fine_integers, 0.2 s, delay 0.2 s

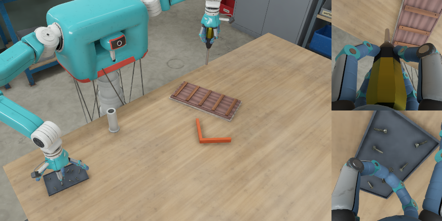R 451 -474 25, 0 0 -100, -90 43 0, 0, tips 0 -6 111, 87 0 116, 0 5 111, -86 0 116. L 398 339 259, 1 0 -100, 97 -24 1, 26, tips 0 21 120, 21 0 121, 0 -18 120, -18 0 120. Base. Camera 1157 -585 903, -55 48 -68, 66 75 0
45128,-47411,2531,16796,-26522,-19,0,0,-571,11079,8662,0,11586,0,538,11089,-8613,0,11575,39792,33877,25928,24744,19281,50,2605,0,2123,12035,2122,0,12130,0,-1822,12028,-1845,0,12046,0,0,0

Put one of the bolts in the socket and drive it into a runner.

45057,-47292,4334,16928,-26481,-40,0,0,-385,10944,8652,0,11595,0,145,10792,-8622,0,11566,39978,33014,25653,24060,19636,-543,1157,100,-76,10736,-1777,0,8933,400,1578,9428,1655,-100,9246,-3,0,0
